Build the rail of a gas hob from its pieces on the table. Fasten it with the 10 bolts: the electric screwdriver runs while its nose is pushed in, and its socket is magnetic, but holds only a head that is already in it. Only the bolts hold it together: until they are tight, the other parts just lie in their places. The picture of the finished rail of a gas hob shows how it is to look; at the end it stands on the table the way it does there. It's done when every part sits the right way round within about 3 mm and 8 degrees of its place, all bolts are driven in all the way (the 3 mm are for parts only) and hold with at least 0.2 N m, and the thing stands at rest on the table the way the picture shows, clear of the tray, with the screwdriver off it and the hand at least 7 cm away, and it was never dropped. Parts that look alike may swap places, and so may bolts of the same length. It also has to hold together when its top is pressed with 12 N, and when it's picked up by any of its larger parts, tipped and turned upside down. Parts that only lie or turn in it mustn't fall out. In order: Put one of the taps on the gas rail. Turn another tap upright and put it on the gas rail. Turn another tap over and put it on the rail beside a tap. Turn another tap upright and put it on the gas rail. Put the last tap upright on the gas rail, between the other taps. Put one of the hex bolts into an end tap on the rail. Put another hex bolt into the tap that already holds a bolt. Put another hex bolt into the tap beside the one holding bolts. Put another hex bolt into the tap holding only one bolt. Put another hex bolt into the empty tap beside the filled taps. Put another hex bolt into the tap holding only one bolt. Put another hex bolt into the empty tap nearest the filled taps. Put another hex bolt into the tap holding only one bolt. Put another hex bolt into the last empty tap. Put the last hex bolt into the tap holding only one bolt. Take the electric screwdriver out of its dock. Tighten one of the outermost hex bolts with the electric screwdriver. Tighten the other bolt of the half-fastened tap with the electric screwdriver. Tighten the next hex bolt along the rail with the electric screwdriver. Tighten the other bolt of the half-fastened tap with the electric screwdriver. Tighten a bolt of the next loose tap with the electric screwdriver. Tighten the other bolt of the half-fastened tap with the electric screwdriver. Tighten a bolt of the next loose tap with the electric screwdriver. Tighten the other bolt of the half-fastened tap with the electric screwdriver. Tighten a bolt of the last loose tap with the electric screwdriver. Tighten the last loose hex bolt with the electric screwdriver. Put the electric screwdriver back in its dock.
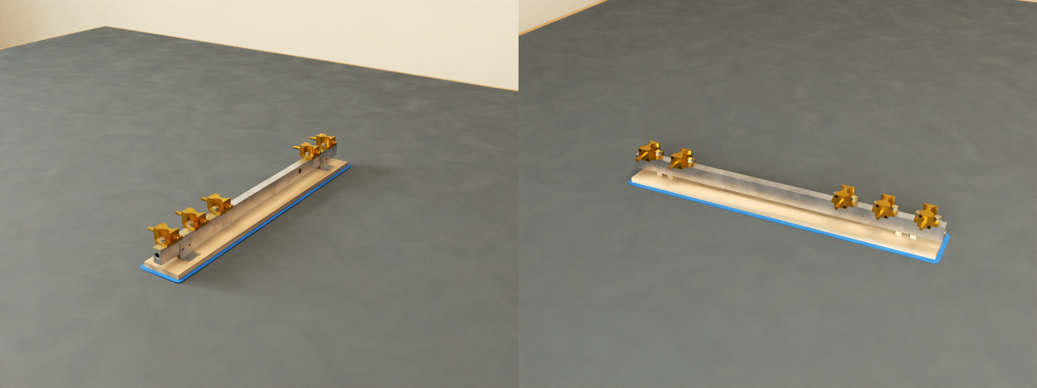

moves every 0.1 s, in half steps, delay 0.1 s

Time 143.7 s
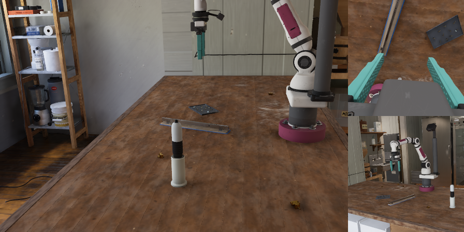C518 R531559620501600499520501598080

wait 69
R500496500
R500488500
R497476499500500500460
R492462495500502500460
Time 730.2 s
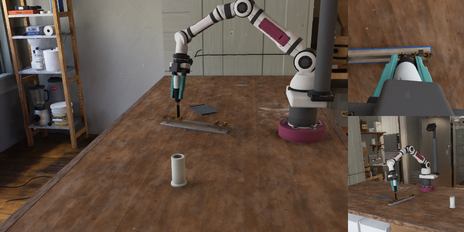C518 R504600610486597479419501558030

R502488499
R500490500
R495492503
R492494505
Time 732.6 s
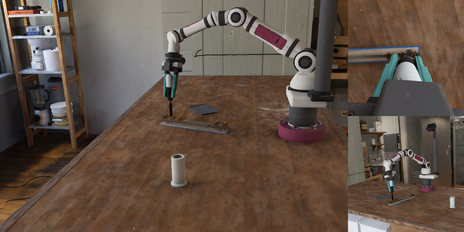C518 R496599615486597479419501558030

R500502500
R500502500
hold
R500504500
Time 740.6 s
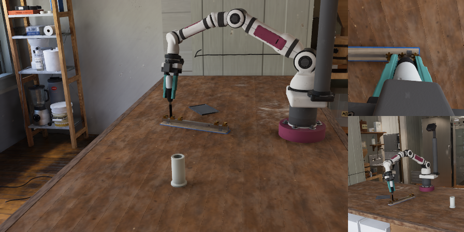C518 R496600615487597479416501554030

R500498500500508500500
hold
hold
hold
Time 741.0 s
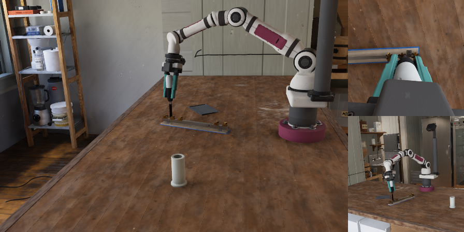C518 R496600615486597480419501559030

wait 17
R500496500
R500492500
R501488497
R501488497
R503492498
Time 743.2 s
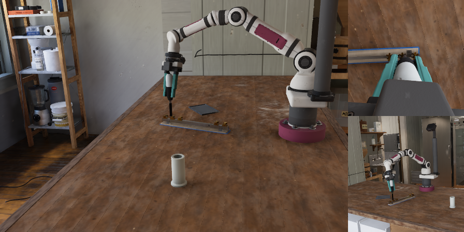C518 R496598614486597480419501559030

R510496496
R515498493
R517500494
R516502495
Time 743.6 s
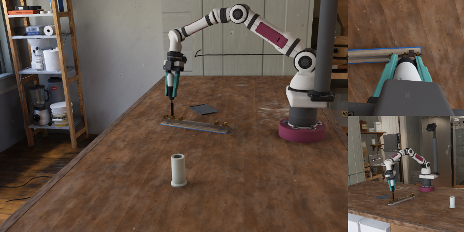C518 R498598614486597480419500559030

hold
R502500499
hold
hold
hold
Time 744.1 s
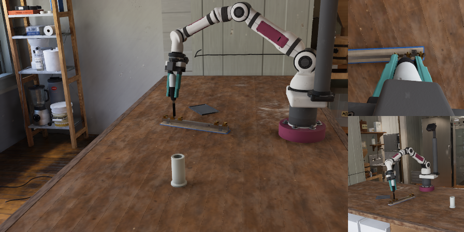C518 R499598613486597480419501559030

hold
hold
hold
R498498501
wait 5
R500500500
R500502500
hold
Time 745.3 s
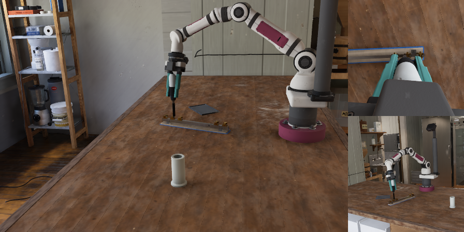C518 R499599613486597480419501559030

R500502500
R500502500
R500502500
R500502500
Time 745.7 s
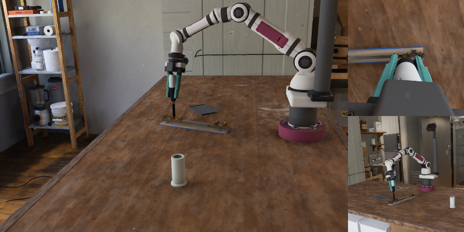C518 R499599613486597480419501559030

R500502500
R500504500
hold
R500502500
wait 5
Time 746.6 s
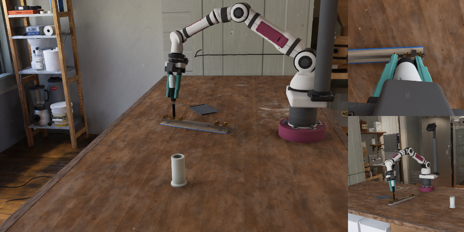C518 R499599613486597480419501559030

hold
hold
hold
R501502497
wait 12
R500506500
R500508500
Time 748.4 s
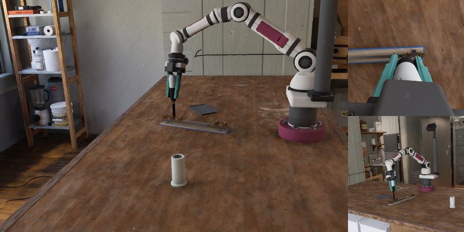C518 R499599613486597480419500559030

R500508500
R501508497
R501508497
R501508497
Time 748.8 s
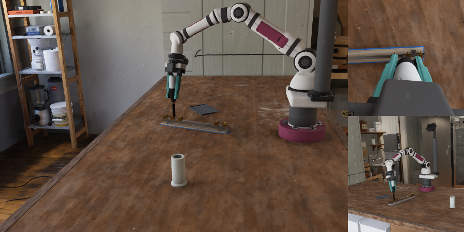C518 R499600613486597481419500559030

R500508500
hold
R500508500
R499510498
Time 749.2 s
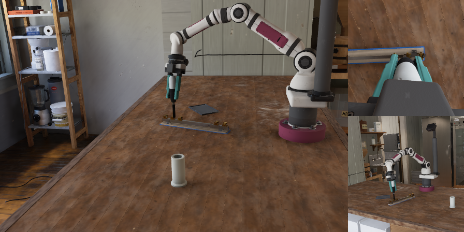C518 R499600613486597480419501559030

hold
hold
R502508499
hold
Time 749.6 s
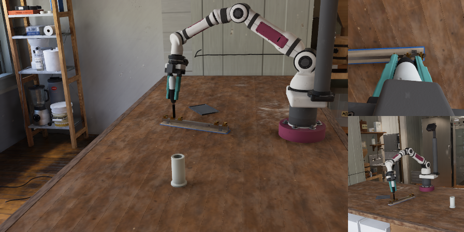C518 R499601613486597480419501559030

R500510500
hold
hold
hold
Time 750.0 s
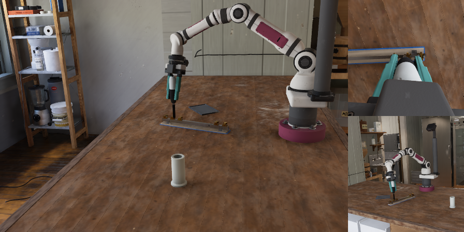C518 R499601613486597480419501559030

hold
hold
R499510498
hold
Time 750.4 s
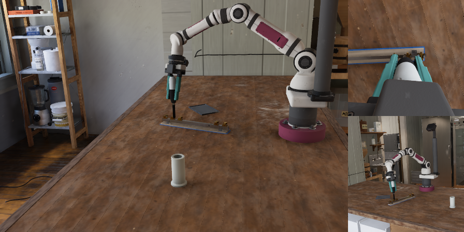C518 R499601613486597480419501559030

hold
hold
R502510499
hold
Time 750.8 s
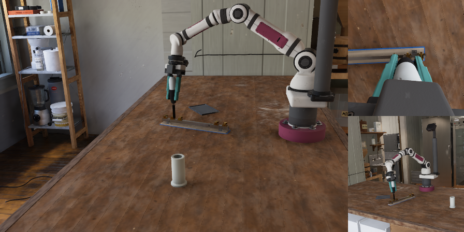C518 R499602613486597480419501559030

hold
hold
hold
hold
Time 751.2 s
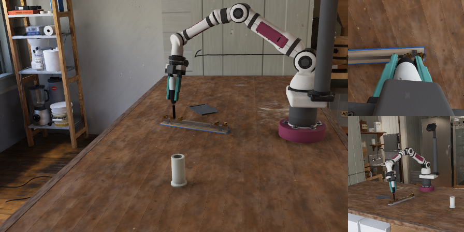C518 R499602613486597480419500559030

R500510500
hold
hold
hold
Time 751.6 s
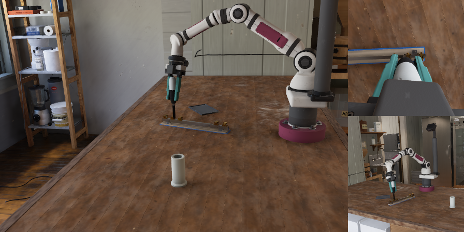C518 R499602613486597480419501558030

R500510500
hold
hold
hold
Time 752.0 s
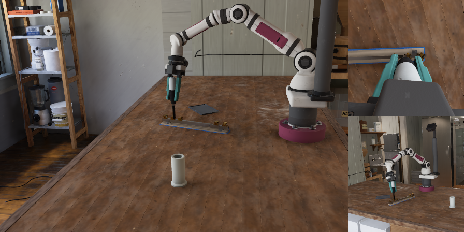C518 R499602613486597480419501558030

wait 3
R502506499
R502504499
R502502499500496500500
R502502499499494498500
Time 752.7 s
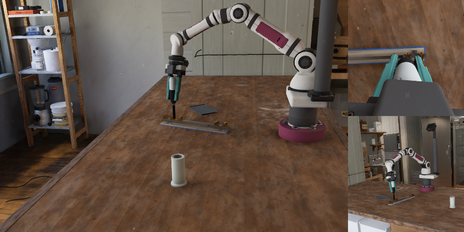C518 R499602613486597480419500558030

R502502499499494498500
R502502499500494500500
R502500499
R502500499
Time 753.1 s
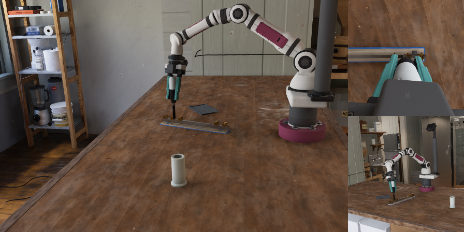C518 R499601613487597480416500555030

R500498500
R500496500
R500494500
R500492500499502498500
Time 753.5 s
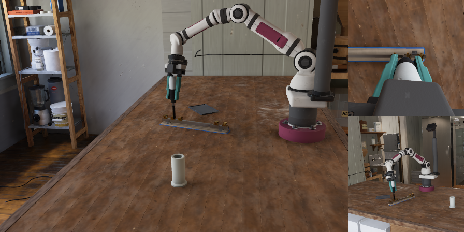C518 R499601613487597479416500554030

R501492502499506498500
R499496503500510500500
hold
R500498500
